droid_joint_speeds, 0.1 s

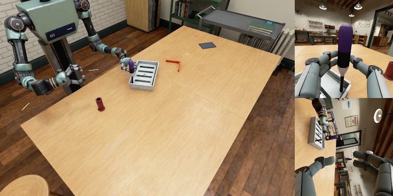R joints 20 24 93 108 -69 -60, 583 -156 276, 35 94 4, 11 -8 99, 40, tips 0 -29 129, 12 28 131, -12 28 131. L joints 6 1 96 68 -28 28, 661 144 163, 90 -43 1, -43 -90 3, 24, tips 0 21 146, 12 -21 146, -12 -21 146. Torso joints 651. Base. Camera 1371 -516 877, -45 53 -72, 77 64 -1

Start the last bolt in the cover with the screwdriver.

[0.01, 0.00, -0.01, 0.00, 0.00, 0.00, 0.68, 0.000, 0.000, 0.000, 0.000, 0.000, 0.000, 0.000, 0.000, 0.000, 0.00, 0.00, -0.01, 0.00, 0.00, 0.00, 0.93, 0.000, 0.000, 0.000, 0.000, 0.000, 0.000, 0.000, 0.000, 0.000, -0.001, 0.000, 0.000, 0.00]
